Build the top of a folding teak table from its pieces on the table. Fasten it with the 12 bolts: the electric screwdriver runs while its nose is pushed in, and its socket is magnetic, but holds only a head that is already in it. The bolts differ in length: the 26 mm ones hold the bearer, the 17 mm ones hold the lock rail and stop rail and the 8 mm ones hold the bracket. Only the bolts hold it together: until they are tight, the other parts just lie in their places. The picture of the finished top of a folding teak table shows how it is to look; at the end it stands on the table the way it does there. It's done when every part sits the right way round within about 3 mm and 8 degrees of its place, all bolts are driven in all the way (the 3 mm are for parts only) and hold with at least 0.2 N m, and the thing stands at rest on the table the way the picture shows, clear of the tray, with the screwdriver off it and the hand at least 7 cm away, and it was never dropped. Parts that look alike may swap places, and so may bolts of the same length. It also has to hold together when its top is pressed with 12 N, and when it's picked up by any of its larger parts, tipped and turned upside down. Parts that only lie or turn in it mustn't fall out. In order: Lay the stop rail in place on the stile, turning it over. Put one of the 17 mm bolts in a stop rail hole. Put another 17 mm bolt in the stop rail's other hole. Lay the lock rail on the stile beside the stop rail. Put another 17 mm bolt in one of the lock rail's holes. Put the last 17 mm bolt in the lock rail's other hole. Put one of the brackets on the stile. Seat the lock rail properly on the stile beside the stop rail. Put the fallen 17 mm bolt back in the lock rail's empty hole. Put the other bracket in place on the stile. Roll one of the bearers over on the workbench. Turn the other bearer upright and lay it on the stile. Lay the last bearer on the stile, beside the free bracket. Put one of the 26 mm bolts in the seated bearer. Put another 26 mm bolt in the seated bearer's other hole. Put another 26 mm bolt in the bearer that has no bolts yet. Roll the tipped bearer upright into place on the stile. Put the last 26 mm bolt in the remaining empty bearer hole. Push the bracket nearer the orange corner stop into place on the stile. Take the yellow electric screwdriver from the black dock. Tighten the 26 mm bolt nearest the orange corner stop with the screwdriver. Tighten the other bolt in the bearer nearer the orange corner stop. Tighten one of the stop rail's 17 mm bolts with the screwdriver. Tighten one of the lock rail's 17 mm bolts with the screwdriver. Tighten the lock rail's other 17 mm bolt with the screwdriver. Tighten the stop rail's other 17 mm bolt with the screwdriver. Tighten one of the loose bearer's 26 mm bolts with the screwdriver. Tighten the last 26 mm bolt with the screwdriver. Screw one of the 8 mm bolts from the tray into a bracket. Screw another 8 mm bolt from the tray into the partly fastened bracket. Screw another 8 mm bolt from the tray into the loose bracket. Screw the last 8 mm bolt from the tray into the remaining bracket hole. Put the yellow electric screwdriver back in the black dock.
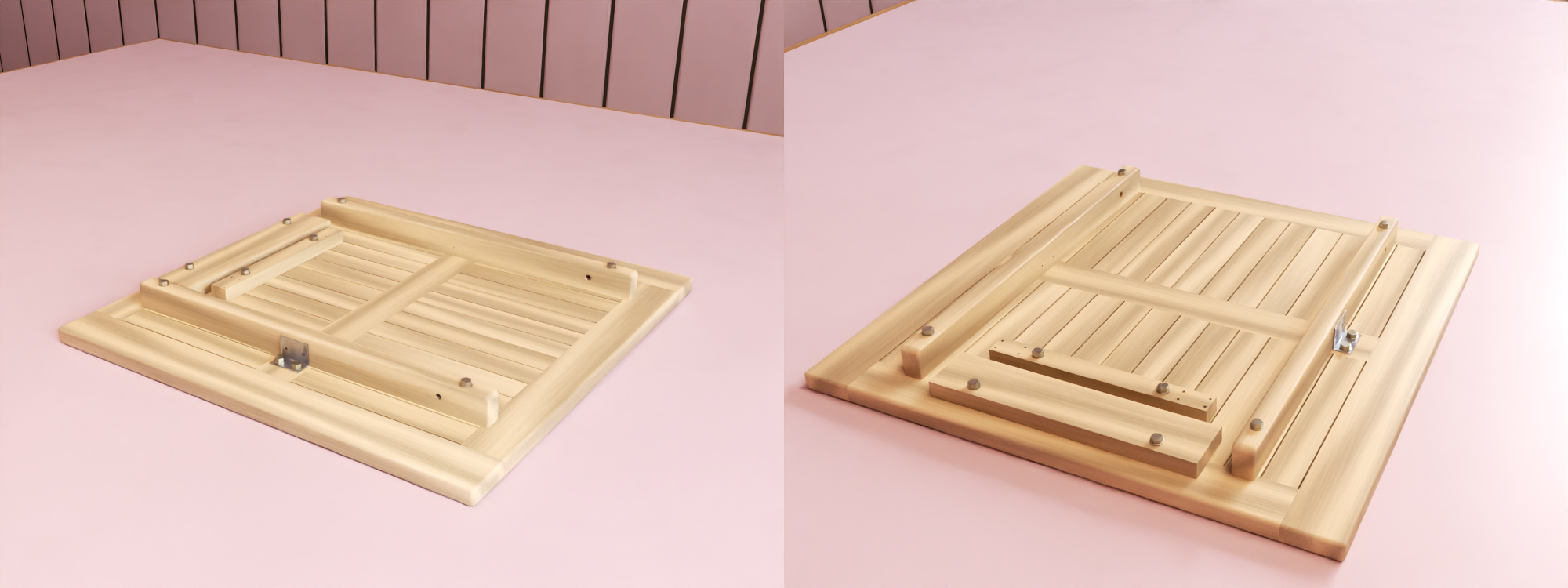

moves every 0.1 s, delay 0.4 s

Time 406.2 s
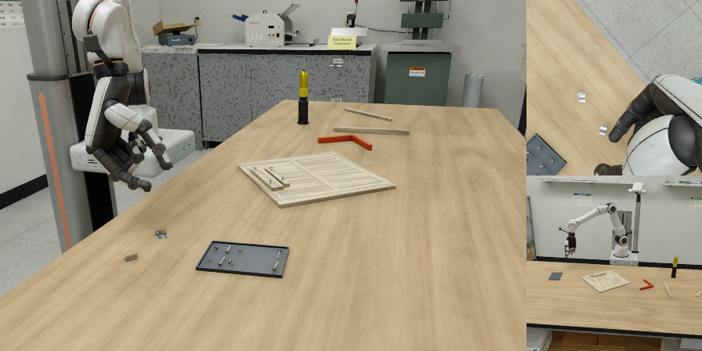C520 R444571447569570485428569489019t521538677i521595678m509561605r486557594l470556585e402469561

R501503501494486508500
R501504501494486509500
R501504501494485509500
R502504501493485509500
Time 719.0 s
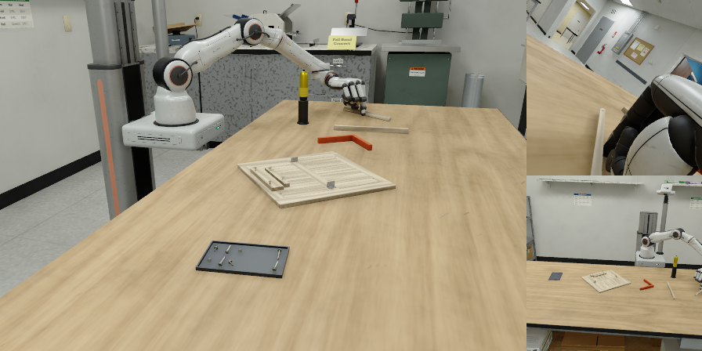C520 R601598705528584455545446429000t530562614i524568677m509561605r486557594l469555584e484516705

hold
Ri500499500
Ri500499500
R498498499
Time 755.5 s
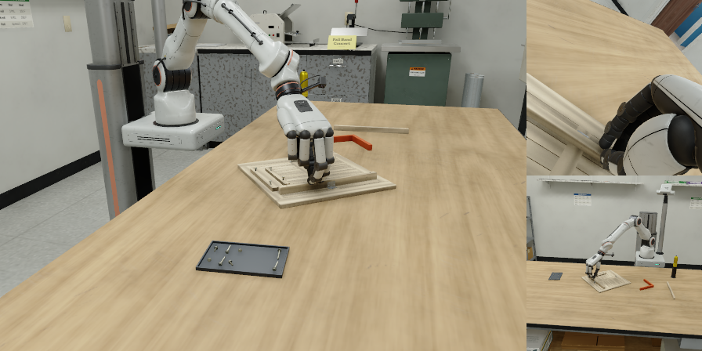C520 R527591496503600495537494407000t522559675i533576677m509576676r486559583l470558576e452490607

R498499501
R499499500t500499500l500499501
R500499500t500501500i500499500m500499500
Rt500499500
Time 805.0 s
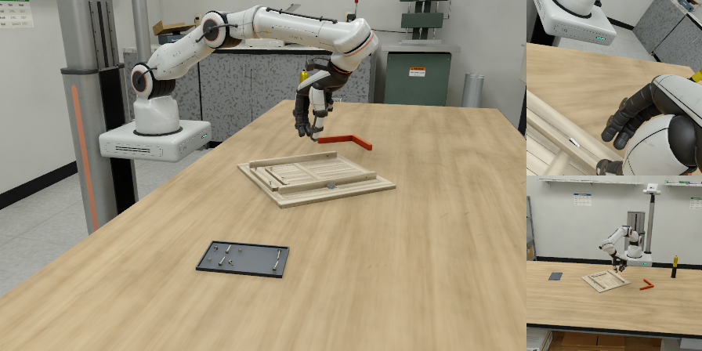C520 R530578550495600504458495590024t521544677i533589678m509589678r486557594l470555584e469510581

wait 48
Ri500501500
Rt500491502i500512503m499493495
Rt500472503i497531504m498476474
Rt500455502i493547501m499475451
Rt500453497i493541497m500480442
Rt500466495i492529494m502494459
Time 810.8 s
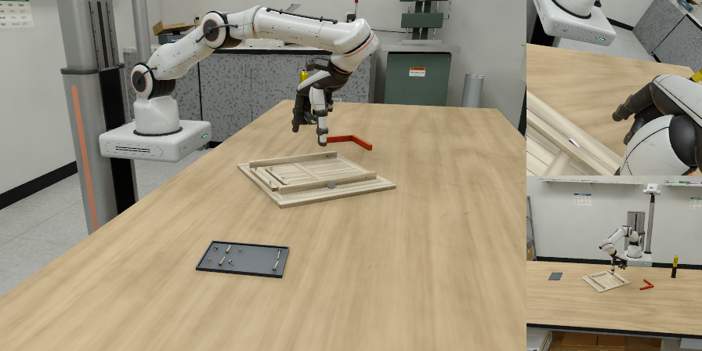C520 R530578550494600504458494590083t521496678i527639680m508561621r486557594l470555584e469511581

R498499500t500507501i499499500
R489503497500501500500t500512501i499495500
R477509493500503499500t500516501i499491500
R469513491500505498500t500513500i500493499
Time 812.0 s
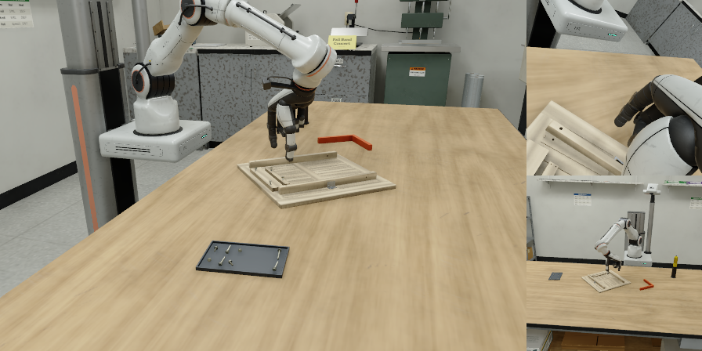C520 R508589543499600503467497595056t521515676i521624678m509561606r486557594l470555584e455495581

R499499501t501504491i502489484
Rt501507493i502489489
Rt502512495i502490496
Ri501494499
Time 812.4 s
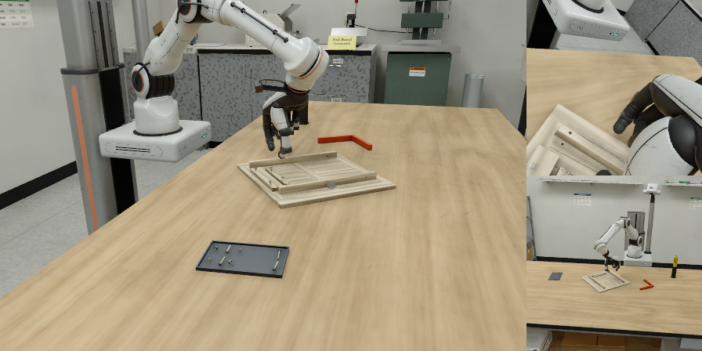C520 R506589543499600503469497595036t522528663i521608670m509561606r486557594l470555584e453493580

Ri501495500
Rt500503500i500497500
Rt500497500i500499500
Rt500500499i500498499m500500498r500500498l500500499
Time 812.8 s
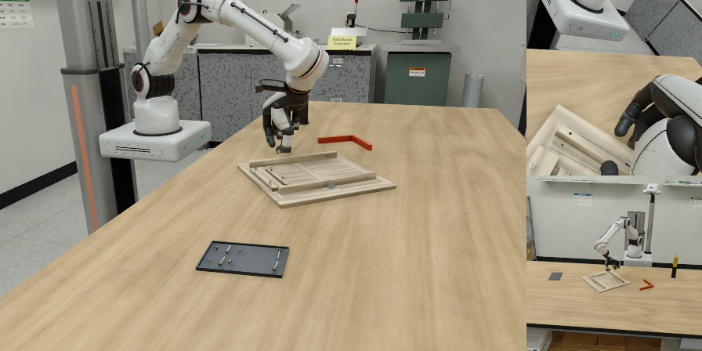C520 R506589543499600503469497595019t524538655i524594657m509561606r486557594l470555584e453493581

Rt501503498i501495498m500499495r500500496l501500496
Rt501506498i501493498r500500496l501501496
Rt501506499m500500495r500500496l501501496
Rt500499501i499503501m500501503r500500503l500500503
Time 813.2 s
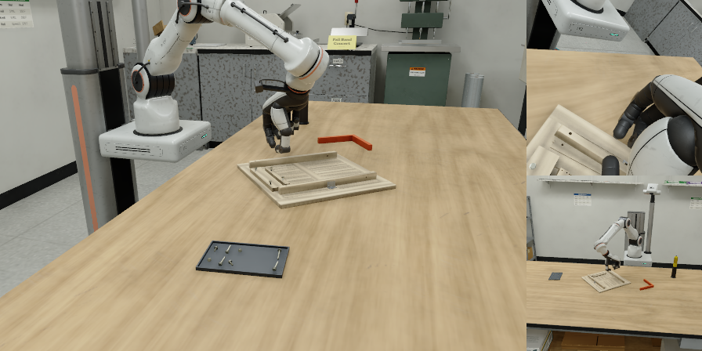C520 R506589543499600503468497595015t524540655i525591657m509561606r486557594l470555584e453493580

Ri499505502m500500503r500500503l499499503
Rm500500503
Rm500501503r500500502l500500502
Rm500501502
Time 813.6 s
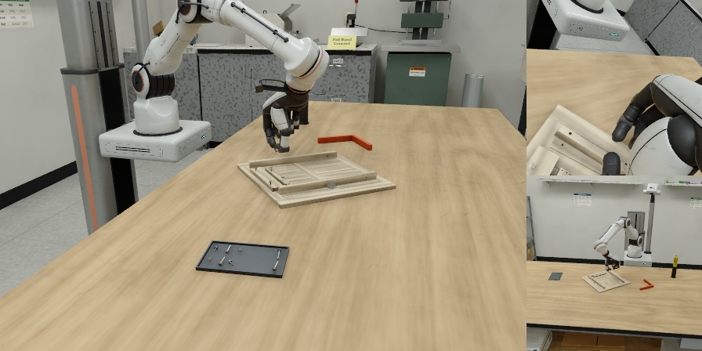C520 R506589543499600503468497595006t525546653i526585655m509561600r486557589l471556580e453493580

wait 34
R498502500
R494509499
R492515498
R493515498
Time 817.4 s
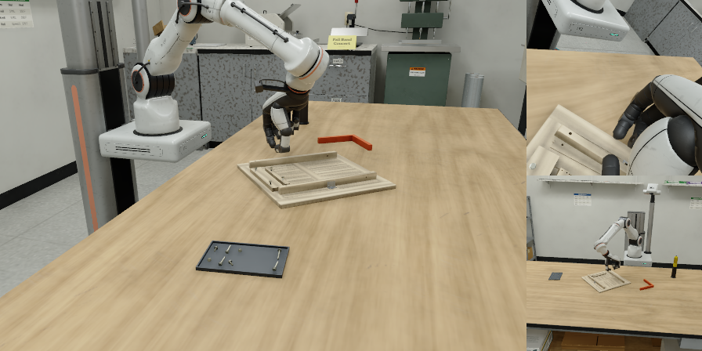C520 R506589543499600503468497595013t525542654i525591657m509562605r486557594l470555585e453493580

R495513500
R497511500
R499509500
R500506501
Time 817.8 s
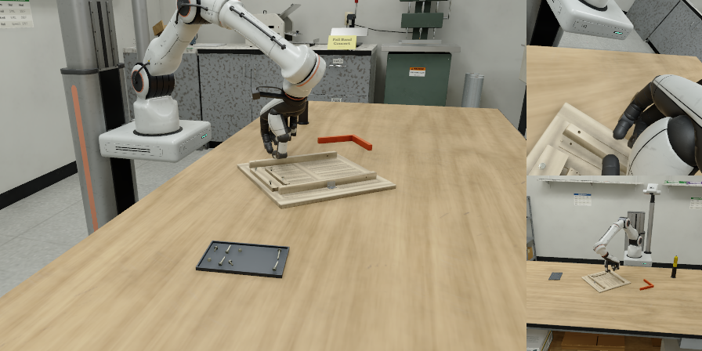C520 R504594542499600503469497595013t525542654i525591657m509562605r486557594l470555585e453494580

R500503501
R500501501
hold
hold
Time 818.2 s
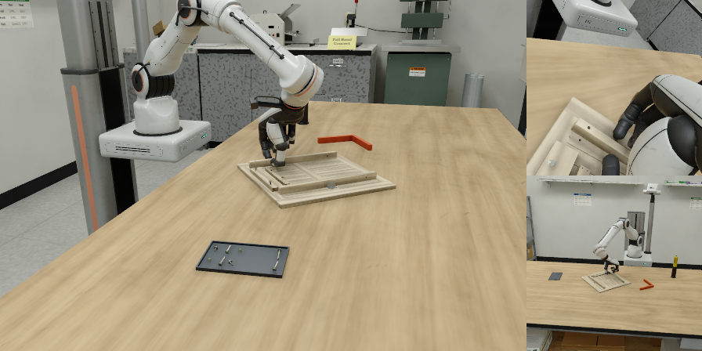C520 R503599542499600503468497595013t525542654i525591657m509562605r486557594l470555585e453495579

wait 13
Rt500505501i501495500
hold
R499499501501499500500t500505500i501495500
Rt500503500i500495500
R499499500500500500500i500495500
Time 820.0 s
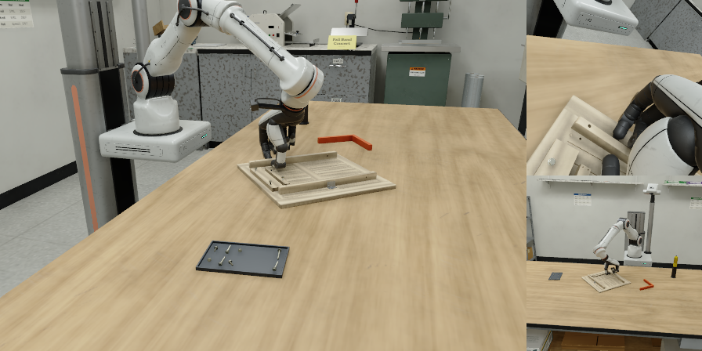C520 R503600542499600503468497595013t525542654i525591657m509562605r486557594l470555585e453496578

Rt499502500i500495500
Rt500503500i501494500
Rt500504500i501495500
Rt500504500i500494500
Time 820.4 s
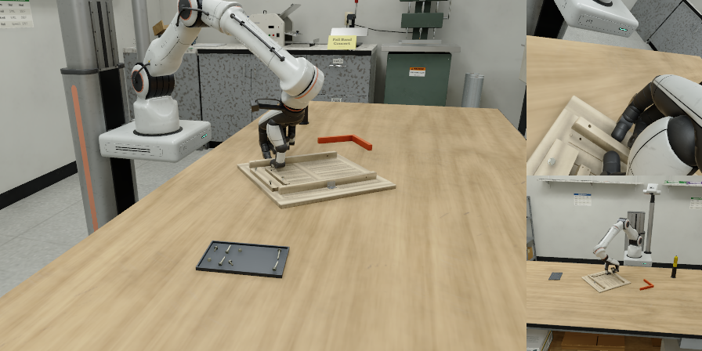C520 R503600542499600504468496595004t525548655i526585657m509562605r486557594l470555585e454496578

Rt500500499i500499499
R500498501500500501500t500502498i500497498m500500499r500500499l500500499
Rt501504497i501495496m500499495r500500496l500500496
R500498501l501500496
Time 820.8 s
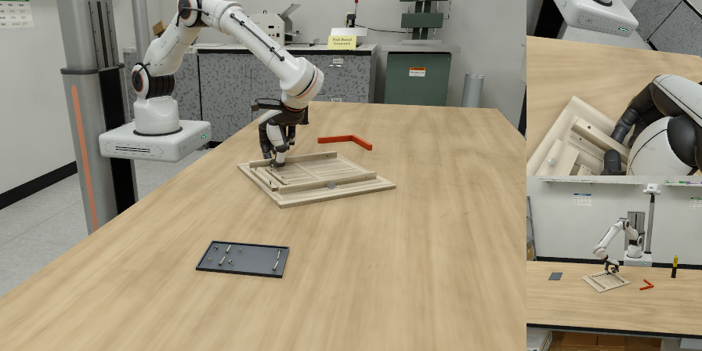C520 R503600542499600504468496595000t524551655i526578657m509562605r486557594l470555585e454496578

R499498501499500501500t500505498m500500495r500500496l501501496
R499497500i501495498m500500495r500500496l501501496
Rr500500496
R499499500m500500496r500501496l500500497
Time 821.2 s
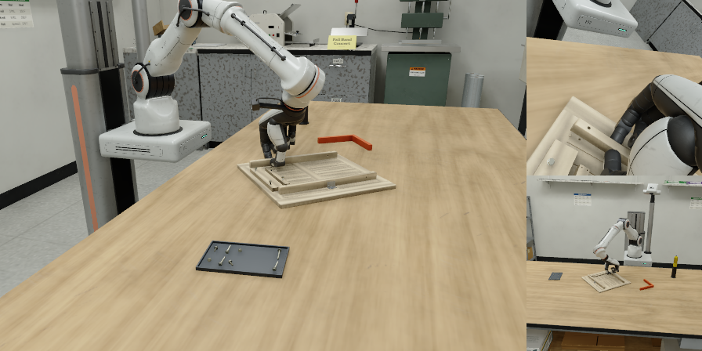C520 R503600542498600504468496595000t524550655i526577657m509562604r486557593l470556584e454496578

R500500500m500500496r500501496l500501497
R500500499500499500500t501506498m500500496r500501496l500501497
R500499498500498500500m500500496r500501496l500501497
R500499498m500501497r500501497
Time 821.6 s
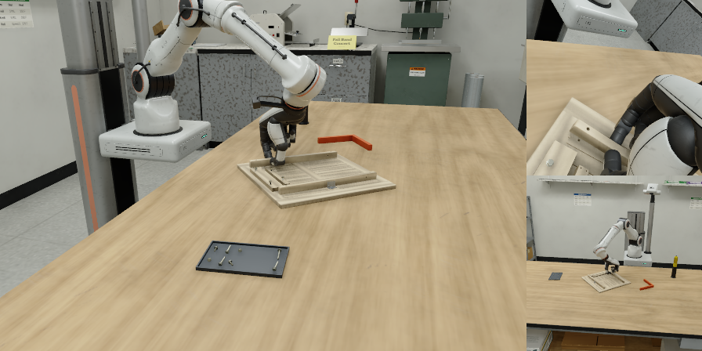C520 R503599542497600503468496595000t524550655i526577657m509561597r486557587l471556578e454496579

R500499498500499500500i501495497m500501497r500502497l499501498
R501499498500498500500m500502498
R501499497i501494497r499502498l499501499
Rl500501499
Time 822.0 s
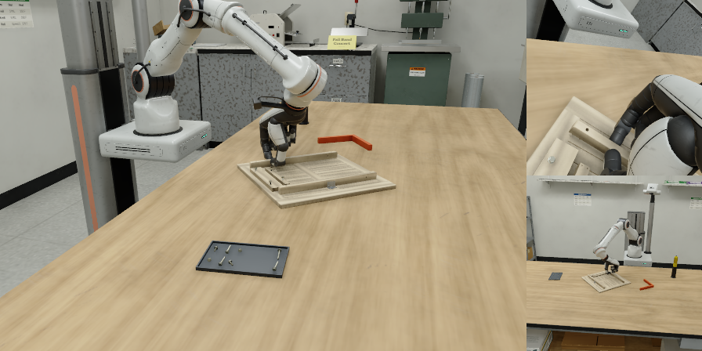C520 R503599542497600503467496594000t524551655i526577657m509561593r486558583l471557575e454497578

R500500498500499500500
hold
hold
hold
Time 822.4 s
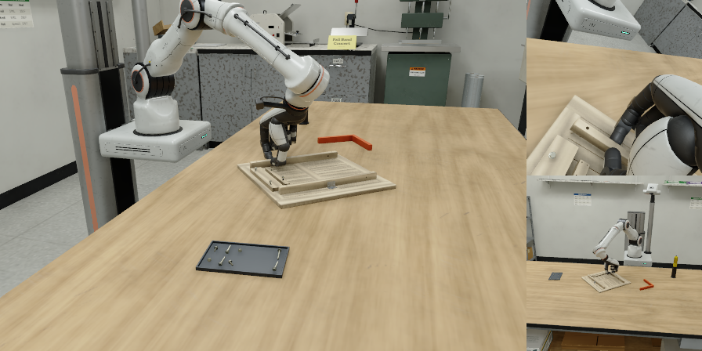C520 R504599541496600503465496593000t525552655i526578657m509563589r486561579l469558573e455498578

hold
hold
hold
hold
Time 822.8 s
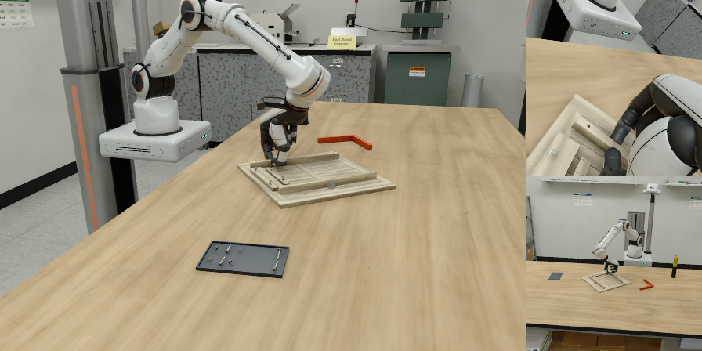C520 R504599540496600503464496593000t525552655i526578657m509564589r485561579l469559572e455498577

hold
hold
hold
hold
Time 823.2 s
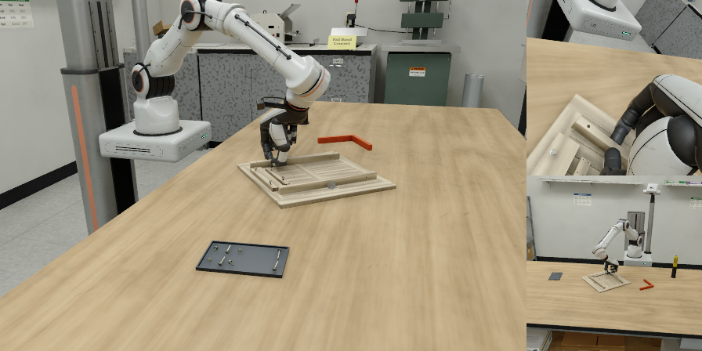C520 R504599540496600503464496593000t525552655i526578657m509564589r485561579l469559572e455498577

hold
hold
hold
hold
hold
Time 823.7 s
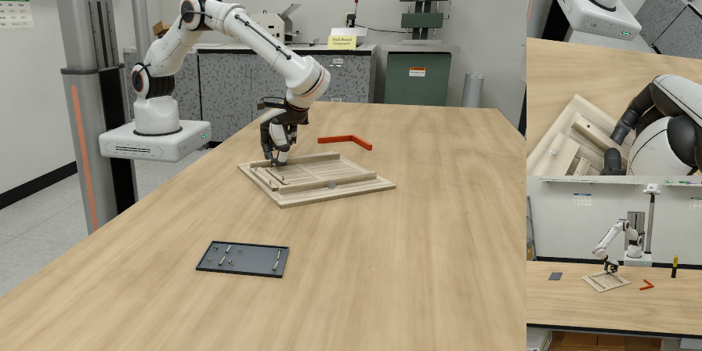C520 R504599540496600503464496593000t525552655i526577657m509564589r485561579l469559572e455498577

hold
hold
hold
hold
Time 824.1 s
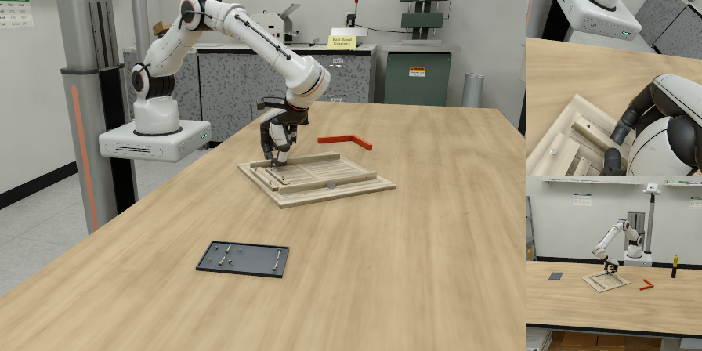C520 R504599540496600503464496593000t525552655i526577657m509564589r485561579l469559572e455498577

hold
hold
hold
hold
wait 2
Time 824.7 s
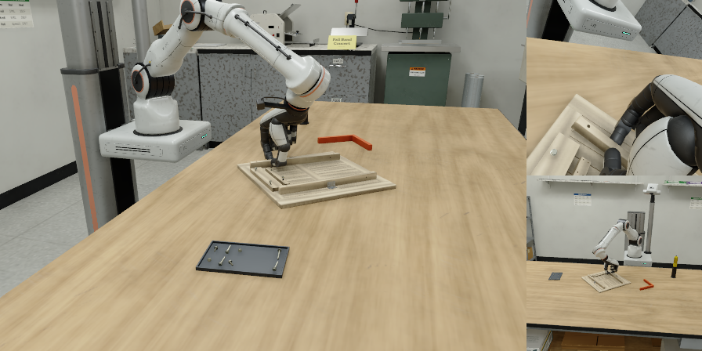C520 R504599540496600503464496593000t525552655i526577657m509564589r485561579l469559572e455498577

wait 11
R499499500
hold
hold
hold
hold
hold
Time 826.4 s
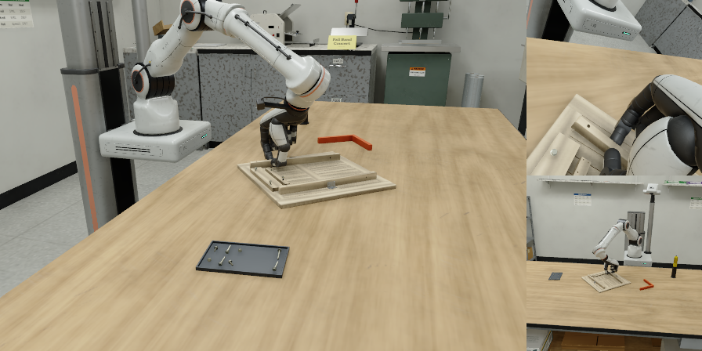C520 R504599540496600503464496593000t525551655i526577657m509564589r485561579l469559572e455498577

hold
hold
hold
hold
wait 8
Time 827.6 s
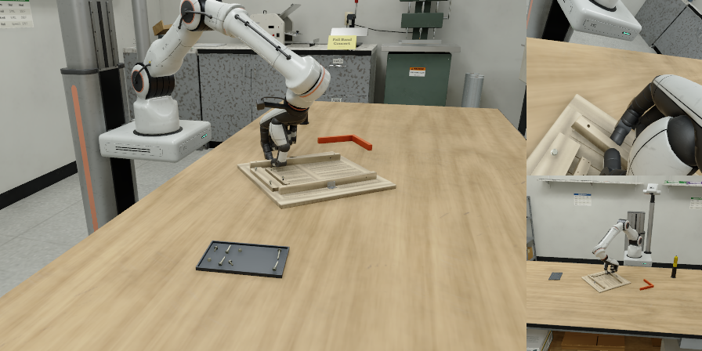C520 R504599540496600503464496593000t525551655i526577657m509564589r485561579l469559572e455498577

hold
hold
hold
hold
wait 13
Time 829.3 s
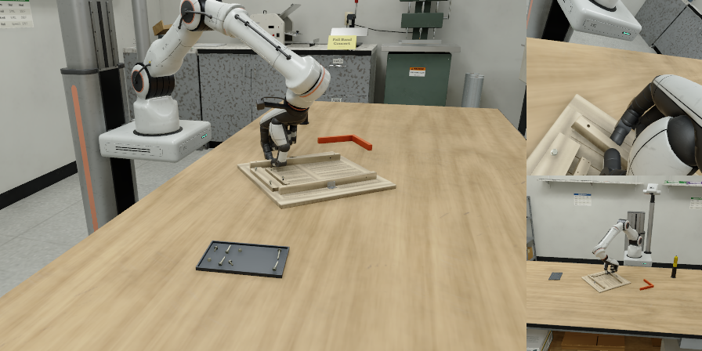C520 R504599540496600503464496593000t525551655i526577657m509564589r485561579l469559572e455498577

hold
hold
hold
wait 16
R499499501
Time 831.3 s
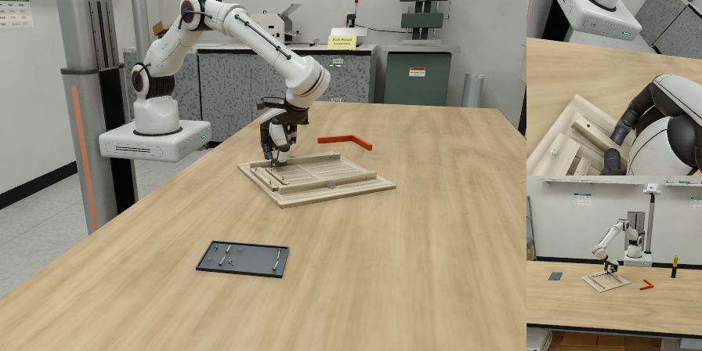C520 R504599540496600503464496593000t525551655i526577657m509564589r485561579l469559572e455498577

hold
R500498501
hold
R499497501
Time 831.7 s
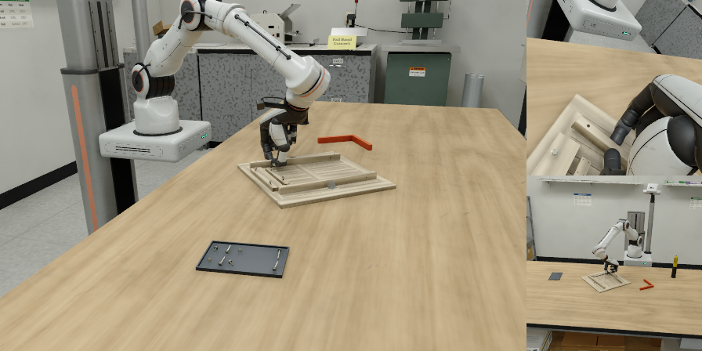C520 R504599540496600503464496593000t525551655i526577657m509564589r485561579l469559572e455498577

hold
R499498500
hold
hold
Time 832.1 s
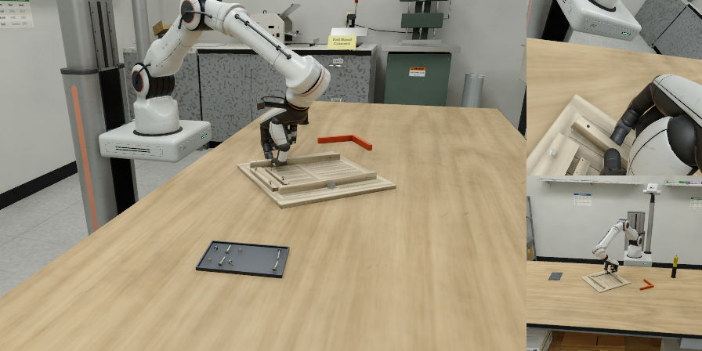C520 R504599540496600503464496593000t525551655i526577657m509564589r485561579l469559572e455498578

hold
hold
Rt500506497
hold
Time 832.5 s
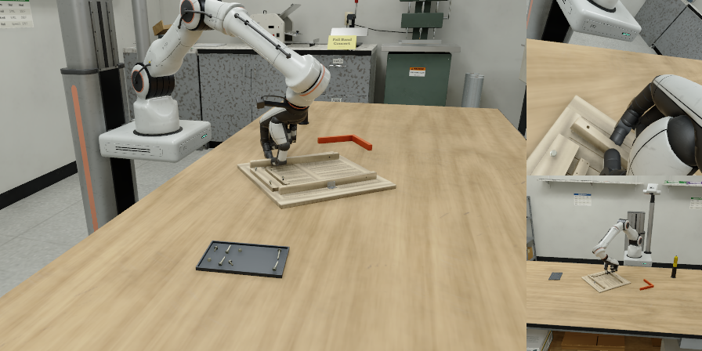C520 R504598540496600503464496593000t525551655i526577657m509564589r485561579l469559572e455498578

hold
hold
hold
hold
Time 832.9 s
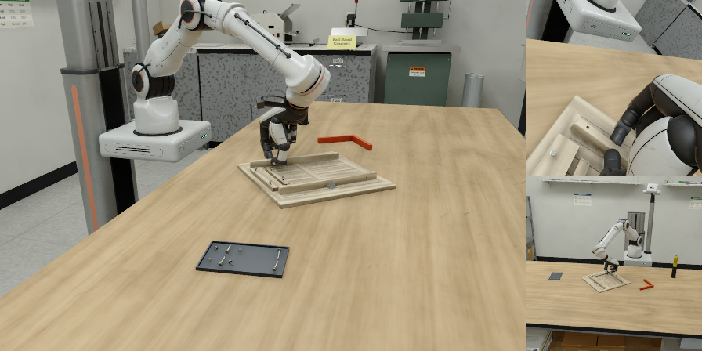C520 R504598540496600503464496593000t525551655i526576657m509564589r485561579l469559572e455498578

hold
hold
hold
hold
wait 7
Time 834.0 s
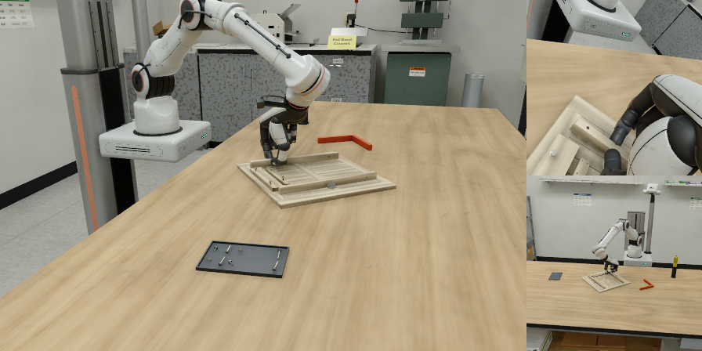C520 R504598540496600503464496593000t525551655i526576657m509564589r485561579l469559572e455498578

hold
hold
hold
hold
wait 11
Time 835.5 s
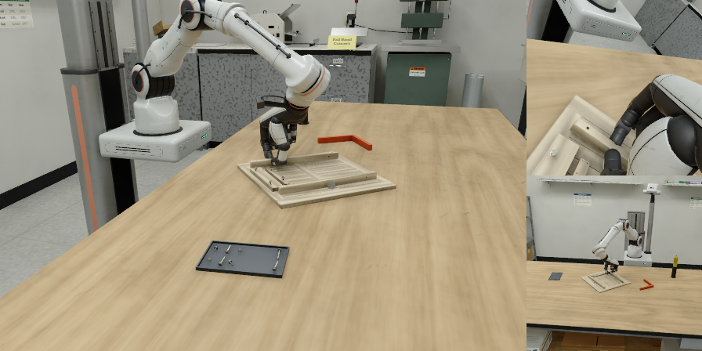C520 R504598540496600503464496593000t524551655i526576657m509564589r485561579l469559572e455498578

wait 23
R500499501
hold
R501499500
hold
hold
R499500501
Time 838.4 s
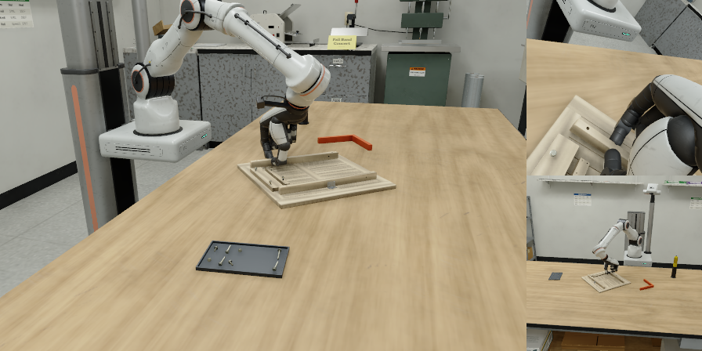C520 R504598540496600503464496593000t524551655i526576657m509564589r485561579l469559572e455498578

hold
hold
hold
hold
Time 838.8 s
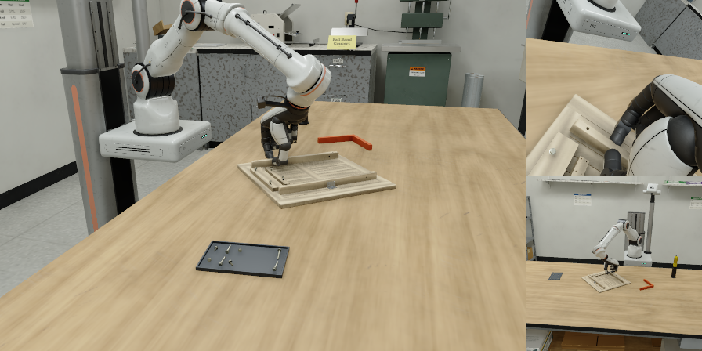C520 R504598540496600503464496593000t524551655i526576657m509564589r485561579l469559572e456498577

hold
hold
hold
hold
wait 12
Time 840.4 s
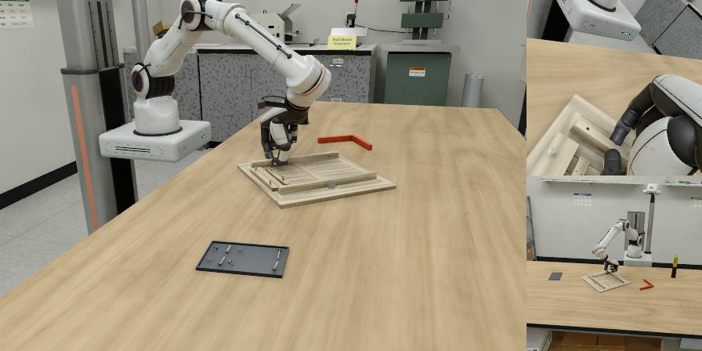C520 R504598540496600503464496593000t524551655i526576657m509564589r485561579l469559572e456498577

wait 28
R499500500
hold
hold
R499499501
hold
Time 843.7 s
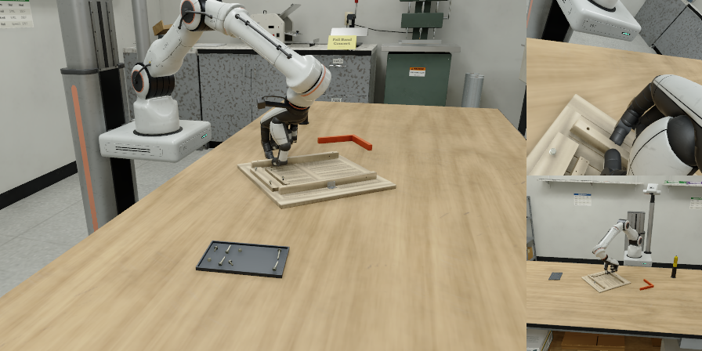C520 R504598540496600503464496593000t524551655i526576657m509564589r485561579l469559572e456498577

R499499501
hold
R498499500
hold
R499499500
R501499500
hold
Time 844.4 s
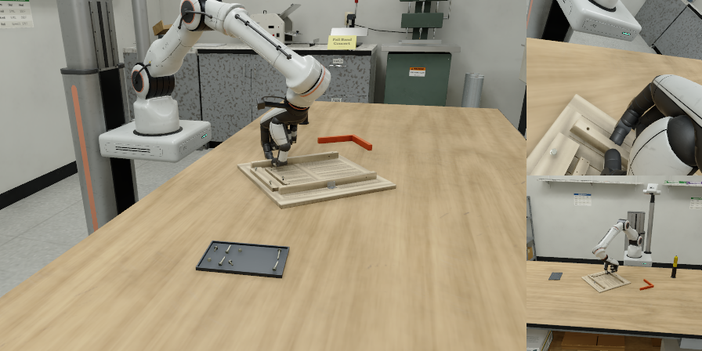C520 R504599540496600503464496593000t524551655i526576657m509564589r485561579l469559572e455498577

R500500501
R499500502
hold
hold
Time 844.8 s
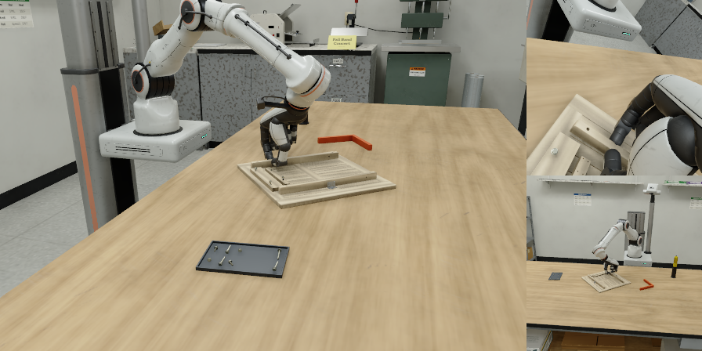C520 R504599540496600503464496593000t524551655i526577657m509564589r485561579l469559572e455498577

hold
R498500500
hold
R500499500
hold
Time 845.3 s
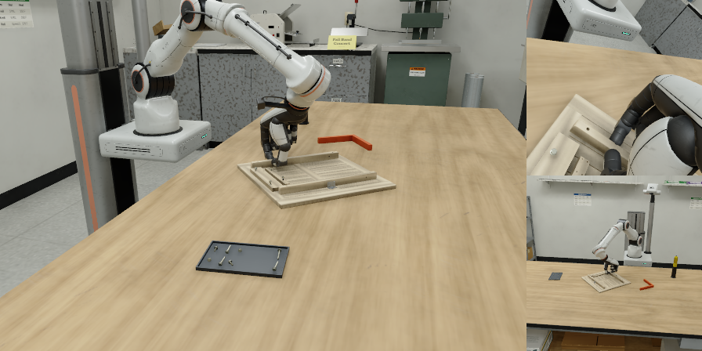C520 R504599540496600503464496593000t524551655i526576657m509564589r485561579l469559572e455498577

hold
hold
R499500501
hold
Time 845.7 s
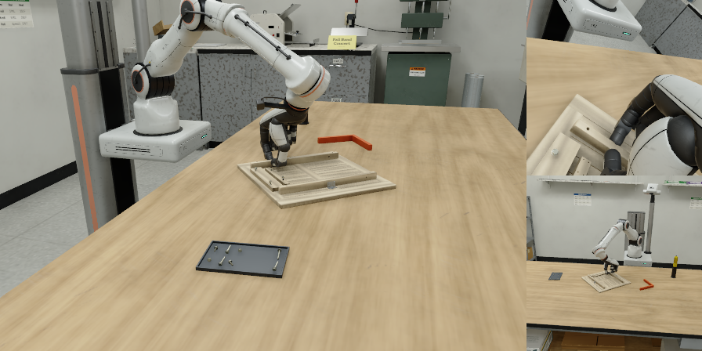C520 R504599540496600503464496593000t524551655i526577657m509564589r485561579l469559572e455498577

hold
hold
hold
hold
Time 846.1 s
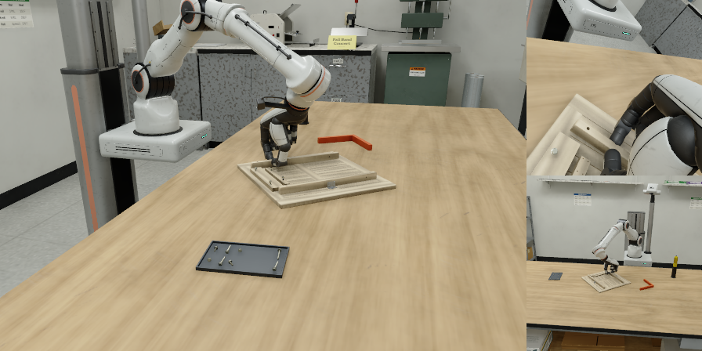C520 R504599540496600503464496593000t524551655i526577657m509564589r485561579l469559572e455498577

hold
hold
hold
hold
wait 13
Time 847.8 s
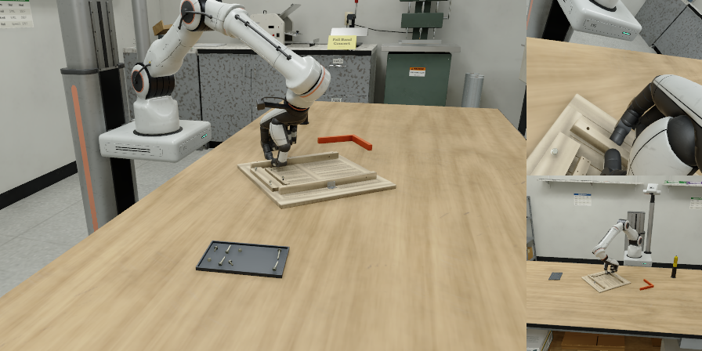C520 R504599540496600503464496593000t524551655i526576657m509564589r485561579l469559572e455498577

hold
hold
hold
hold
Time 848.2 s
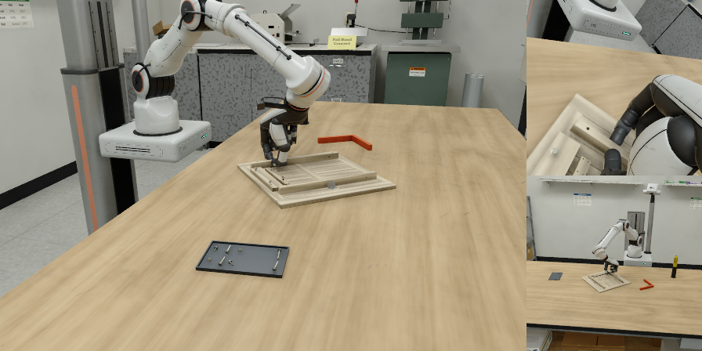C520 R504599540496600503464496593000t524551655i526576657m509564589r485561579l469559572e455498577

hold
hold
hold
hold
hold
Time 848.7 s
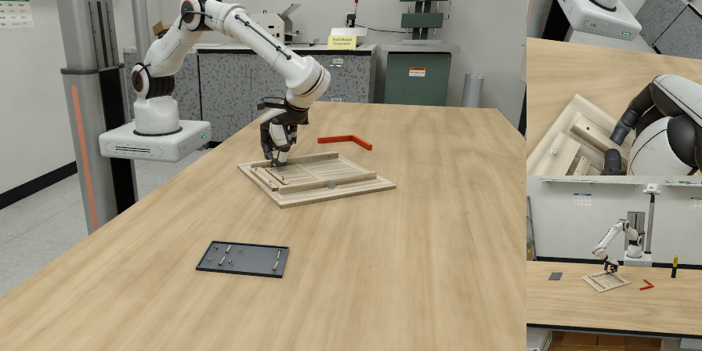C520 R504599540496600503464496593000t524551655i526576657m509564589r485561579l469559572e455498577

hold
hold
hold
hold
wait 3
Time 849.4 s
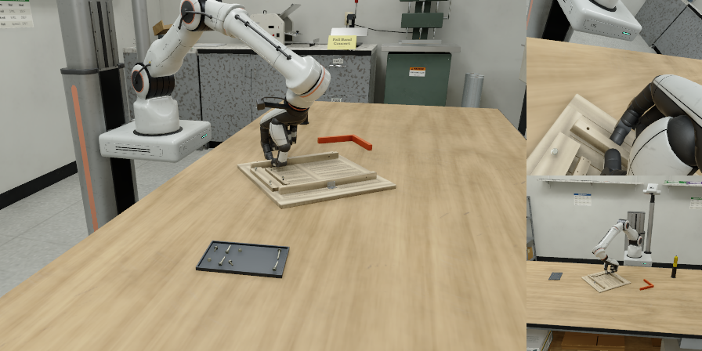C520 R504599540496600503464496593000t524551655i526576657m509564589r485561579l469559572e455498577

hold
hold
hold
hold
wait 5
